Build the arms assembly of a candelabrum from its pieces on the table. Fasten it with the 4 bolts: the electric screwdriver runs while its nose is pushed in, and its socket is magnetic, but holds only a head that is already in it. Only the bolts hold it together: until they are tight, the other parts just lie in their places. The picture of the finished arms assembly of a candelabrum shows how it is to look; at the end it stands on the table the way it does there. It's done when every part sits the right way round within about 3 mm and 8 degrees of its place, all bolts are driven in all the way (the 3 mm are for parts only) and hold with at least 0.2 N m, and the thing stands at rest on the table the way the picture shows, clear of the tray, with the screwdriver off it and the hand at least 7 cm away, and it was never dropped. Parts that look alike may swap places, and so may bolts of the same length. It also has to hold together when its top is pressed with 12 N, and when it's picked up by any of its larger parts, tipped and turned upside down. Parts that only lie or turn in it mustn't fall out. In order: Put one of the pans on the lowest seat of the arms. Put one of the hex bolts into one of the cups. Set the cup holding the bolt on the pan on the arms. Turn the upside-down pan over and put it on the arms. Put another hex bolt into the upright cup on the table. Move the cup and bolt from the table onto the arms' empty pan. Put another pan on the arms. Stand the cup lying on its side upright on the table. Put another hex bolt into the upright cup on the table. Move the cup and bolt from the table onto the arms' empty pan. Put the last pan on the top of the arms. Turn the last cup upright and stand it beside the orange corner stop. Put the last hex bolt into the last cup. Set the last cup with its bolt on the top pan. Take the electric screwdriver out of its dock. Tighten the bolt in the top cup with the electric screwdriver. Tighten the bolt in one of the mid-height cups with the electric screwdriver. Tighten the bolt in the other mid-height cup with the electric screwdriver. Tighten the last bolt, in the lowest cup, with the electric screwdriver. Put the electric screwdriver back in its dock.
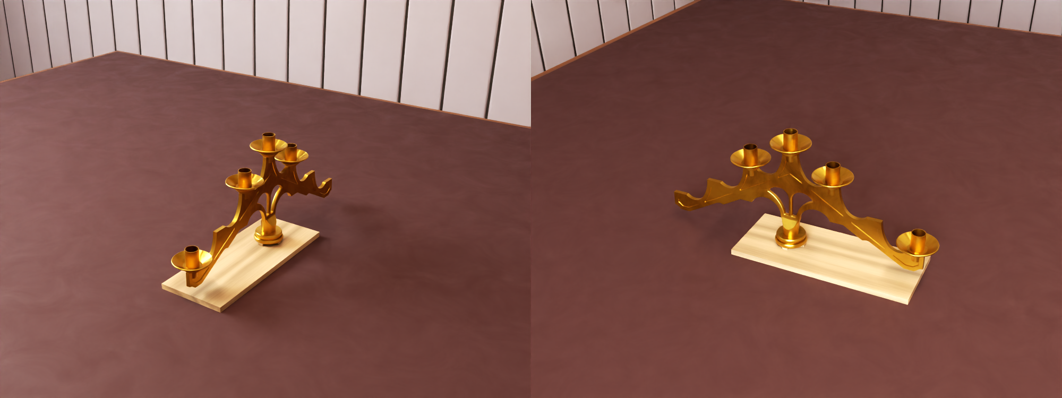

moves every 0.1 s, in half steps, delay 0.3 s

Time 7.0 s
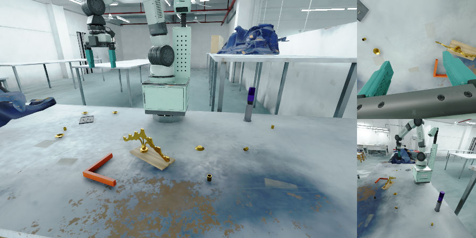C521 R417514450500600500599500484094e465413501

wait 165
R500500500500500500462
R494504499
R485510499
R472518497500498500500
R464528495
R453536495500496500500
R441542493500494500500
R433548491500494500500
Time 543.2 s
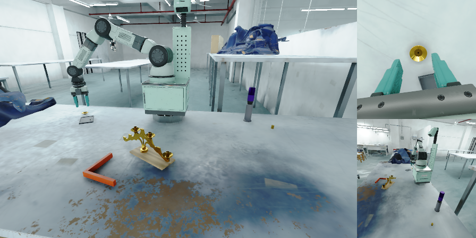C521 R340586531501600500595499531056e395468534

R503536495
R501526498
R502516501
R500512500
R500508500
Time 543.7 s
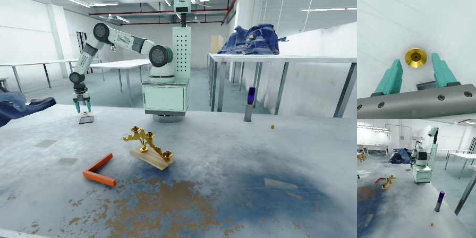C521 R341595529500600500595500531056e393473534

hold
R500500500500500500497
hold
R500500500500500500497
hold
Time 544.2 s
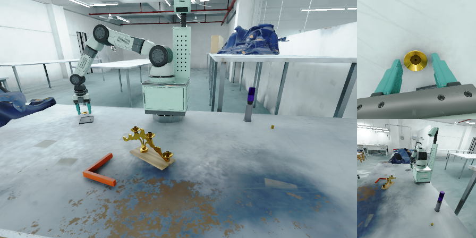C521 R341597529500600500595500531054e392475534

R500500500500500500497
hold
R500500500500500500497
hold
R500500500500500500497
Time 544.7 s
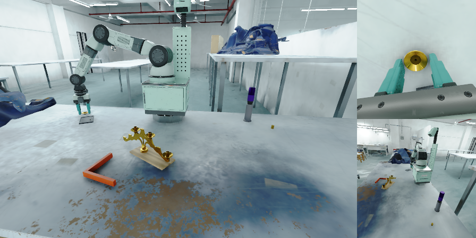C521 R341597529500600500595500531048e392475534

hold
R500500500500500500497
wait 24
R500498500
R500488500
R504478497
R513470488
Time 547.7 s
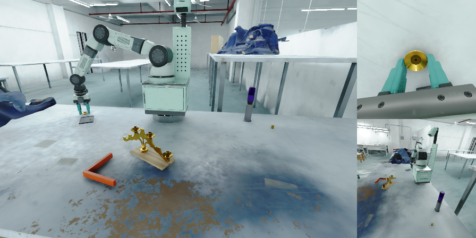C521 R341597529500600500595500531041e393475534

R524470479500498500500
R537470467
R548472457500496500500
R559470449500494500500
R565468446500494500500
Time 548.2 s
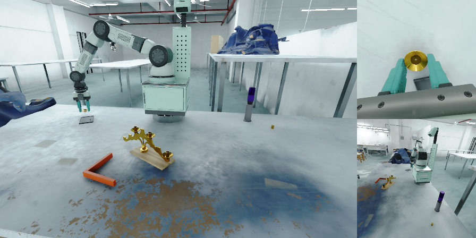C521 R345590526500600500595500532041e395466531

R567466442501492498500
R567464437501492498500
R569466438500492500500
R570470441500492500500
R573468438499490497500
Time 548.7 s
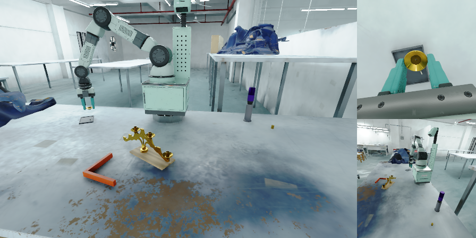C521 R362581511500600500593500537041e403450520

R572466437499490497500
R567468437500490500500
R564468438500490500500
R564468438500490500500
R566466435500488500500
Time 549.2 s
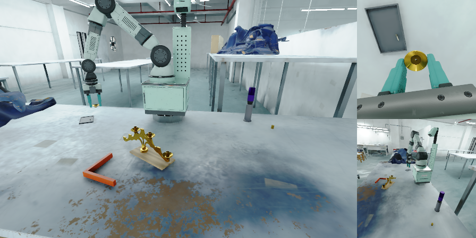C521 R381572494500600500589500545041e413438507

R567468429499488497500
R562472426499490497500
R562474426500488500500
R562476426500488500500
R564476422501490498500
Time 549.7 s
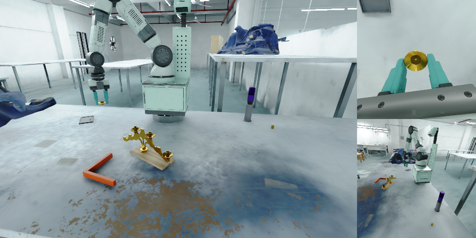C521 R400563476500600500584500554041e426429495

R561476423500490500500
R565478425498488499500
R566482426498488499500
R567486429500490500500
R568490431500490500500
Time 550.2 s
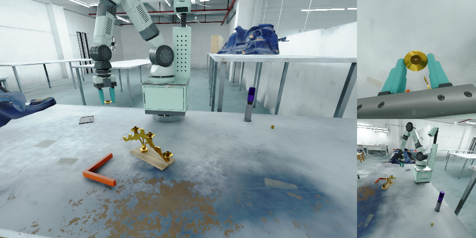C521 R417557455499600500578500563041e439425485

R569492434501490498500
R574494432501490498500
R573498436498492499500
R573500431498492499500
R573502431500492500500
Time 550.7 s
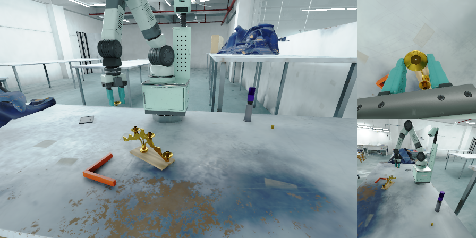C521 R436553435500600501571500570041e449425475

R573504436500492500500
R566508439498492499500
R556510443500494500500
R549510451500496500500
R546512458
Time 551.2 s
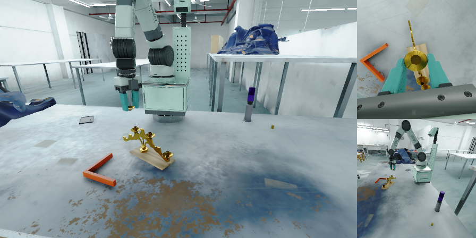C521 R456554417500600500565500576041e457429463

R536514469498498499500
R521514479
R510514489500498500500
R503512495
R498510499
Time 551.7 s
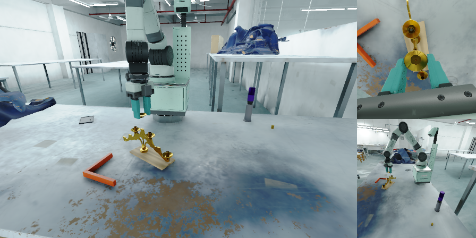C521 R468557406500600500563500578041e462434455

R498506499
R498502499
hold
hold
hold
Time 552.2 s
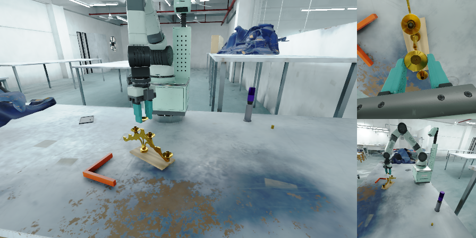C521 R468560405500600500562500578041e462436453

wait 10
R499502502
R496508503500502500500
R496516504500504500500
R495520506500506500500
R493522505500508500500
R494522504500506500500
R496520503500504500500
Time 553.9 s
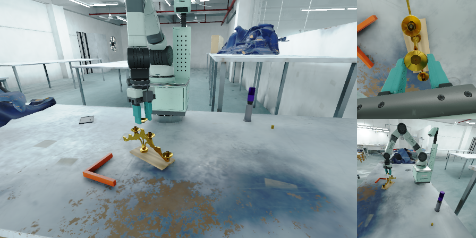C521 R467562406500600500564500577041e461437452

R499514502
R499510502500502500500
R500506500
R500504500
R500502500
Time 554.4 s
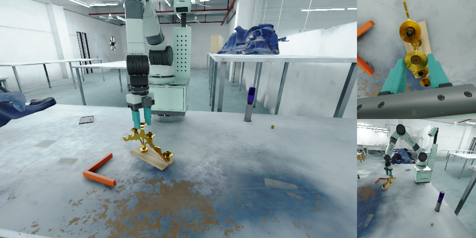C521 R466567406500600500567500574041e461440449

hold
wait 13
R500502500
hold
R500502500
R500502500
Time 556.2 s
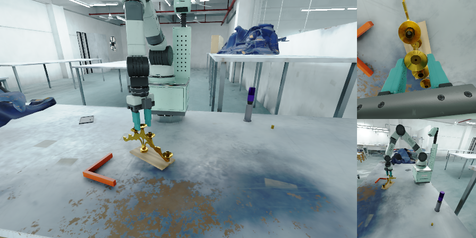C521 R466568406500600500568500574041e461440449

R500502500
R500502500
R500502500
R500500500
hold
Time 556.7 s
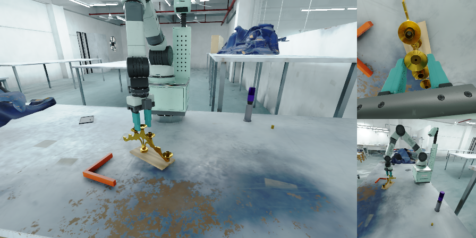C521 R466569406500600500568500574041e461441449

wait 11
R500500500500500500507
hold
hold
hold
hold
hold
hold
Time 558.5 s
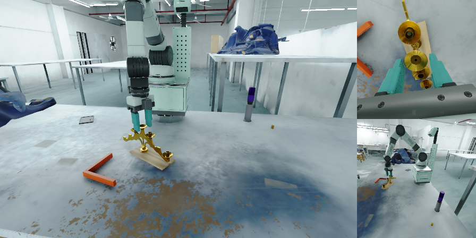C521 R466569406500600500568500574048e461441449

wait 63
R500490500
R500478500
R504468500
R512462504
R530468511499498497500
R554478518497496496497
R573484523496496496500
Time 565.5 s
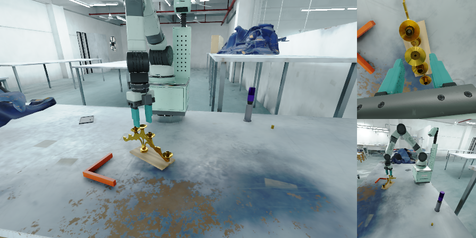C521 R467562407500600500568500574048e462436453

R585484527494494495500
R591484528495494493497
R594484527495494493500
R598484527496492491497
R596488528496492491500
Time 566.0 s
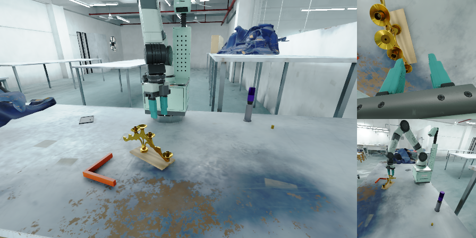C521 R487557413504600496564500577042e471430458

R593494529494492490497
R591500532492490489500
R591504532492490489497
R593504533494490490500
R594508531494490490497
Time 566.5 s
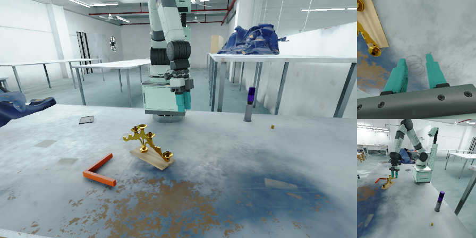C521 R513555421513599490558500581036e482427462

R594512531493490487500
R593514529493490487497
R594514522493490487500
R596518519493490487500
R594522518495490488500
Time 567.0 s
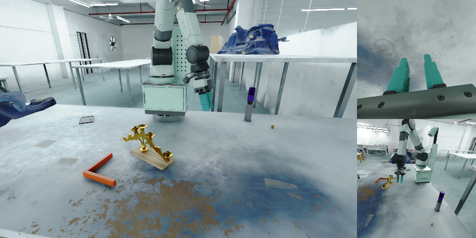C521 R539557430524596486550500587027e496429463

R594522522496490487500
R589520527494490486500
R594520531494490486500
R592522535495490488500
R588524538495490488500
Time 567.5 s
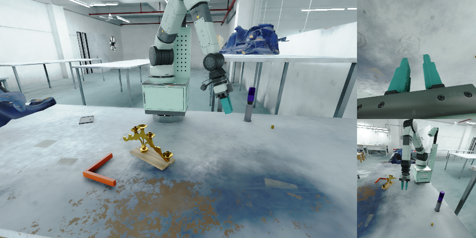C521 R565563436537591483542500591027e513436462

R587528541495490488500
R585528545495492488500
R588526548496492487500
R584524547497492487500
R582522546498492490500
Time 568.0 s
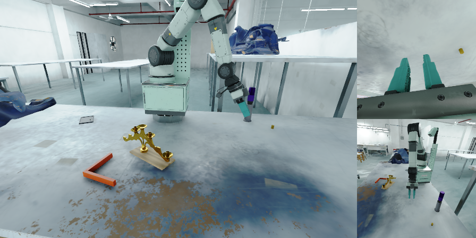C521 R590570447548586483533500594027e531445467

R579522548497492492500
R577526552496492489500
R572526548498494490500
R566524542499496493500
R558522536498496495500
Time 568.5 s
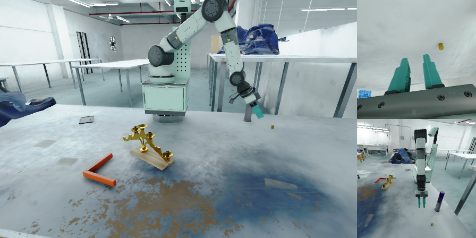C521 R613577460558580485526500597027e546456475

R551520532498496495500
R538520523
R527520518499498497500
R515516510
R504514504
